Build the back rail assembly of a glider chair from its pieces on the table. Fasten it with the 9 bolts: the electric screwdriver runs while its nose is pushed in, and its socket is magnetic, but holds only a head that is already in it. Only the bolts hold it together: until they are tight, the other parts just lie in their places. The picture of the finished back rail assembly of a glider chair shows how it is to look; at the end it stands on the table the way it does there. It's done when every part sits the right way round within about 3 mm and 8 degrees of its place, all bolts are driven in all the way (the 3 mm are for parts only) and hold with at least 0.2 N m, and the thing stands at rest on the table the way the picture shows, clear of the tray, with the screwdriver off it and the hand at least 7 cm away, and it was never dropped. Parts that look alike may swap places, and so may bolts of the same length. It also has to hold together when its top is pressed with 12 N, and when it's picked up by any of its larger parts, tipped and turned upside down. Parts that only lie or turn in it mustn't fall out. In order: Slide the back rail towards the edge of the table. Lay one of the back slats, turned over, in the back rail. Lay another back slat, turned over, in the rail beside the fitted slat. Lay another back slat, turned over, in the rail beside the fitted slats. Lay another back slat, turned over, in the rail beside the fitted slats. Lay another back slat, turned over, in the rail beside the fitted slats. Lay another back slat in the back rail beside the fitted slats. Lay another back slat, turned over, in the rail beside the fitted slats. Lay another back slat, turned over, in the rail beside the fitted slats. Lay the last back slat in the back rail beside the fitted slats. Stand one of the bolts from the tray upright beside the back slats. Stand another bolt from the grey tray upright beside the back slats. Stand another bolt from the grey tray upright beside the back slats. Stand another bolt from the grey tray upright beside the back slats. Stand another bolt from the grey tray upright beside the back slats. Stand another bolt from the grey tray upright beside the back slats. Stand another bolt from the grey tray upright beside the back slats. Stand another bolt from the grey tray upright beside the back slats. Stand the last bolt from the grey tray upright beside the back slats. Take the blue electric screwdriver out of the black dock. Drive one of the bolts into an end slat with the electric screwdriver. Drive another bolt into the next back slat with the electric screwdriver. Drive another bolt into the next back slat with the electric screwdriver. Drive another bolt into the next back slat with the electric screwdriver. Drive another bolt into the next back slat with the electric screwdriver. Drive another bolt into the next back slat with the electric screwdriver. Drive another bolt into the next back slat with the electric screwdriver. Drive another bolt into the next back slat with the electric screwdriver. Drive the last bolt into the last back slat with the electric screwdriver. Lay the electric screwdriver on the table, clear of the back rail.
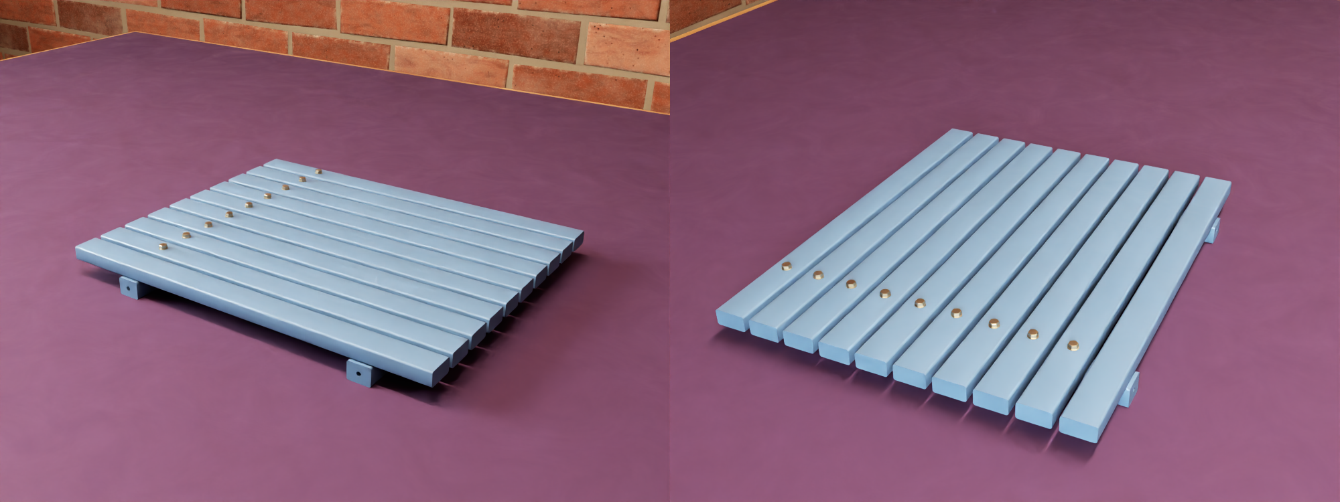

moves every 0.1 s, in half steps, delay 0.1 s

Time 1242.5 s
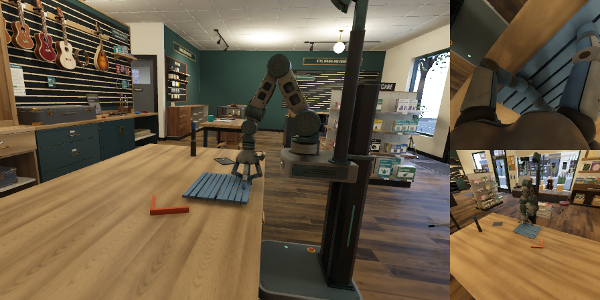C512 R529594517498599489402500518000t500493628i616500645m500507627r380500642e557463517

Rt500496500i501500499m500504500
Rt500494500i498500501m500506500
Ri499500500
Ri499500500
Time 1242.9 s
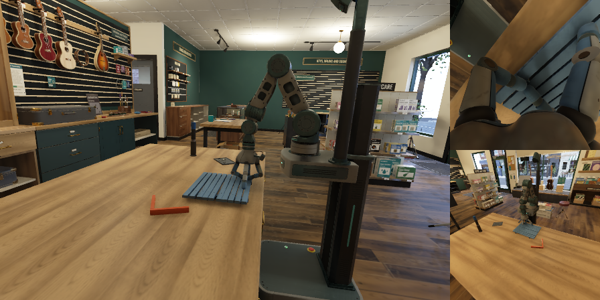C512 R529594517498599489402500518004t500489627i616500645m500511627r380500642e557463517

Rm500501500
hold
hold
Rt500496500i503500499m500503500r498500499
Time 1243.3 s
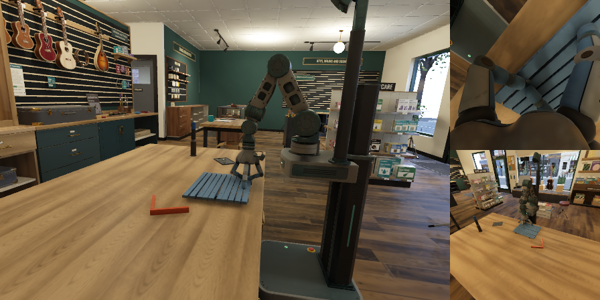C512 R529594517498599489402500518007t500487627i615500644m500513627r380500642e557463517

Ri506500496m500504500
Ri506500495m500503500r498500498
Ri505500496r497500497
R500498500r497500497
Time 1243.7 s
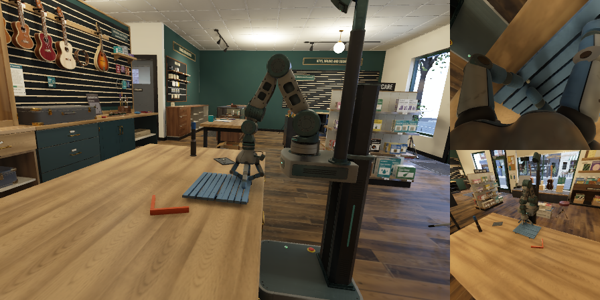C512 R529594517498599489402500518014t500483627i622500640m500516627r378500640e557463517

R500494500i502500498
R501484502504500500500
R502468506510500498500e544488475
R504458509514500496500
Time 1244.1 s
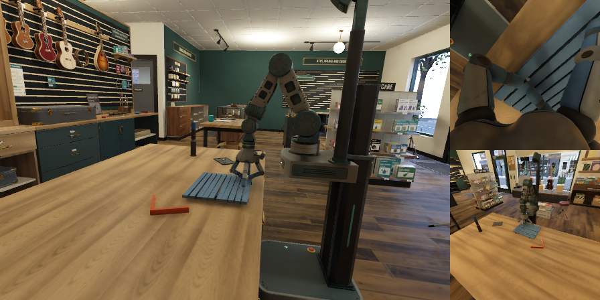C512 R529591518498600492402499518014t500483627i623500638m500516627r376500638e562461515

R504462514514500496500
R501472513512500497500
R501488506
R498496501
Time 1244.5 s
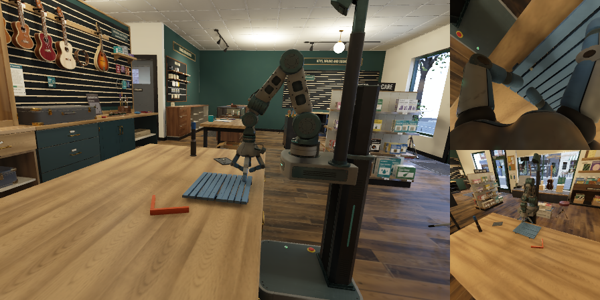C512 R530585520500600500402500519014t500483627i624500638m500516627r376500638e568460511

R500498500502500499500
R500500500
hold
hold
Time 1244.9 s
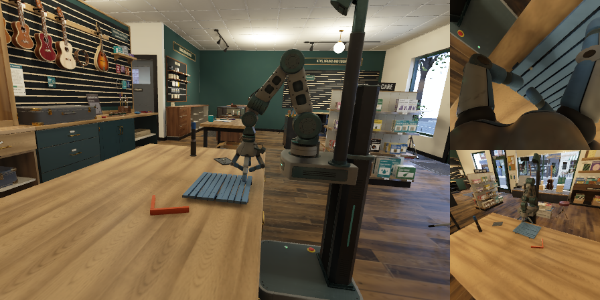C512 R530585520500600501402500518014t500483627i624500638m500516627r376500638e568460511

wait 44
R499500507
R496498517
R493498535500498500500e497504512
R489498557500494500500
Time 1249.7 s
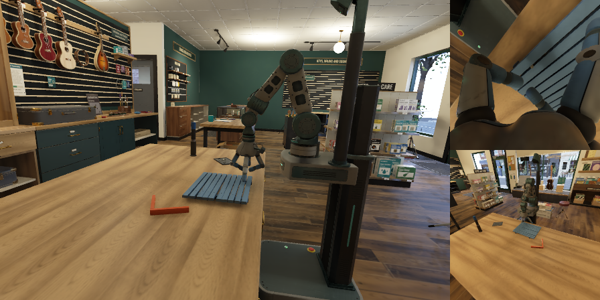C512 R529585523500600501402500518014t500483627i624500638m500516627r376500638e568460512

R484498576500494500500e486510530
R480498591500494500500
R479500598500492500500
R477502603500492500500
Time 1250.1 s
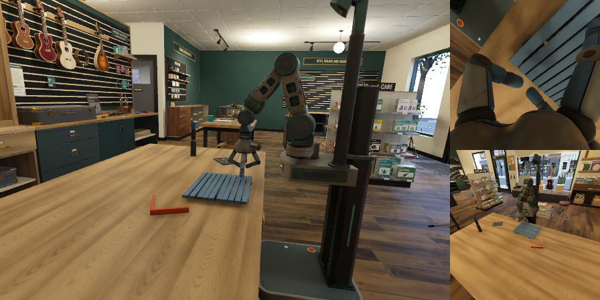C512 R526584539500600500401500513014t500483627i624500638m500516627r376500638e563462520

R477502603500492500500
R477500603500492500500
R478498601502494499500
R478498601502494499500e471518556
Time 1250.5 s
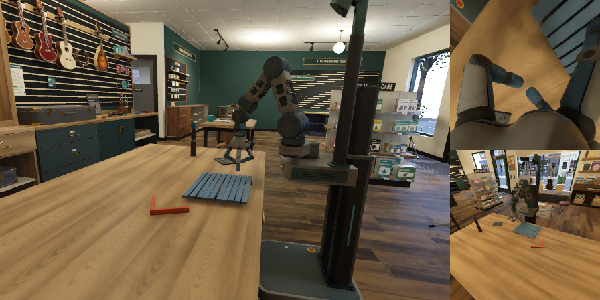C512 R521584562500600500400500507014t500483627i624500638m500516627r376500638e554464533

R475500600501492502500
R473500600501492502500
R474500598500492500500e469522559
R475500595502492499500
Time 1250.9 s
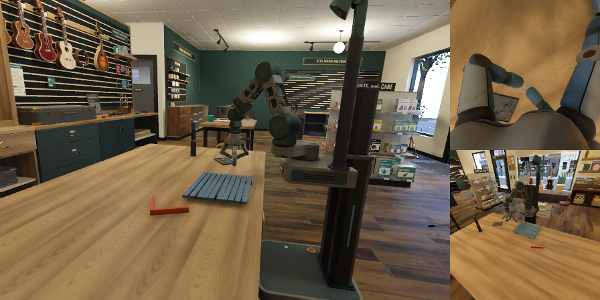C512 R515584583500600500400500501014t500483627i624500638m500516627r376500638e548469547

R477502594503494501500
R475504600501494502500
R477506594501494502500
R481512584503494501500
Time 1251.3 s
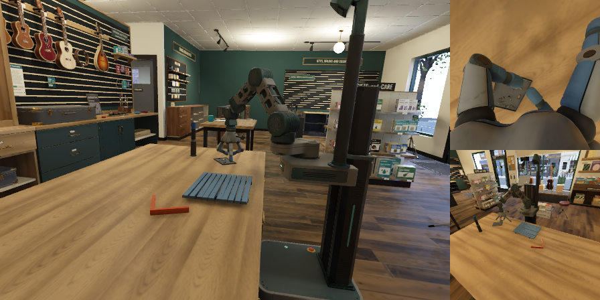C512 R510585604500600500400500496014t500483627i624500638m500516627r376500638e542474561

R485518567503494501500
R489524550
R493522534501498502500
R495516519
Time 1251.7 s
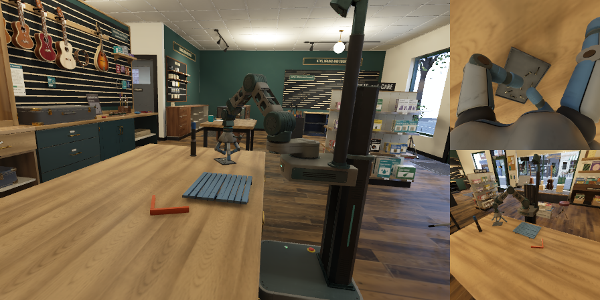C512 R507589617500600500400500493014t500483627i624500638m500516627r376500638e538480571

R498508510
hold
hold
hold
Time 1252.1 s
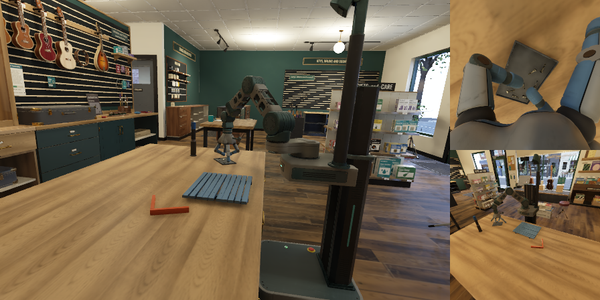C512 R507590619499600500400500492014t500483627i624500638m500516627r376500638e538480572

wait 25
R498504496
R497510493
R494518485
R493526483
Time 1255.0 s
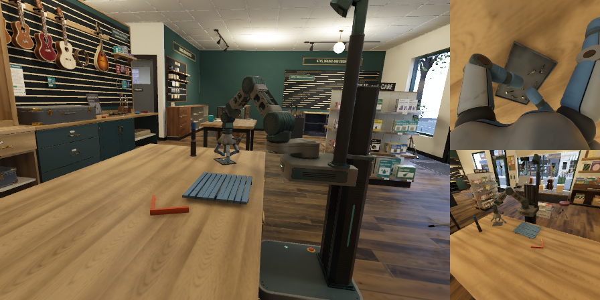C512 R506592618499600500400500492014t500483627i624500638m500516627r376500638e537481572

R495526487499500498500
R497524493
R499524498
R502524499
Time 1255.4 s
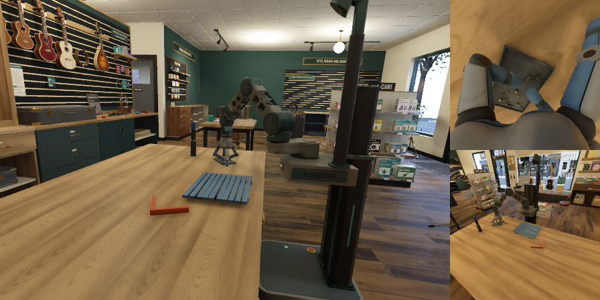C512 R505597616500600500400500492014t500483627i624500638m500516627r376500638e535484573

R500522500
R500522500i499500501r499500499
R500526500i499500502
R501526497i496500505
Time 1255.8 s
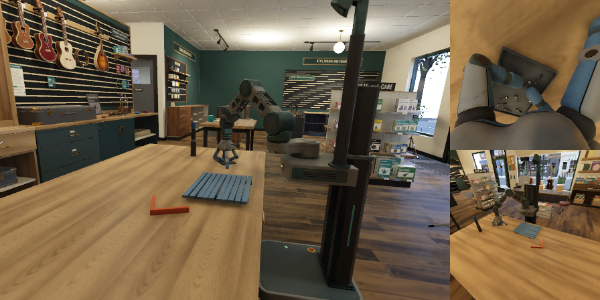C512 R505600616500600500400500492014t500483627i628500634m500516627r372500634e534485574

R500524496i495500505
Rr504500504
Rr505500505
Rt500500501m500501501r507500506
Ri493500507r508500508
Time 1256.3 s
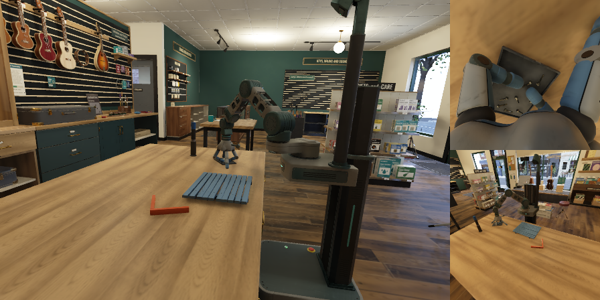C512 R505601616500600500400500492013t500484627i629500633m500516627r371500633e534485574

Ri492500508
Rt500504501i494500506m500496501r507500507
R501520491i495500505r506500506
R500518489t500505501m500495501r505500505
Rt500505500m500495500
